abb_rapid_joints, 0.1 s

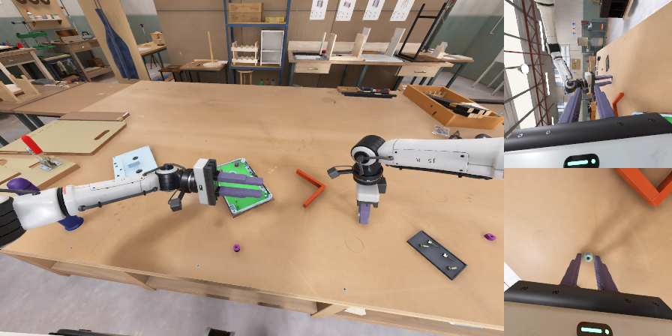R joints 99 34 -125 82 -88 79 -29, 501 -319 18, -9 -33 -94, 97 -26 0, 32. L joints 59 52 -84 93 -5 49 -13, 449 33 164, 0 -100 -1, -17 1 -99, 32. Torso joints 302. Base. Camera 152 11 516, 72 9 -68, 13 -99 0
T_ROB_R: MoveAbsJ [99.3,34.1,-124.9,82.4,-87.7,79.4,-28.7], vmax, fine, tool0;
T_ROB_R: g_MoveTo 32.2;
T_ROB_L: MoveAbsJ [59.2,51.8,-84.0,92.8,-5.1,49.2,-12.7], vmax, fine, tool0;
T_ROB_L: g_MoveTo 31.8;
Set_torso [301.8];
Set_base [0.0,0.0,0.0];

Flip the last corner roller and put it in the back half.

T_ROB_R: MoveAbsJ [99.3,34.1,-124.9,82.3,-87.6,79.4,-28.7], vmax, fine, tool0;
T_ROB_R: g_MoveTo 16.2;
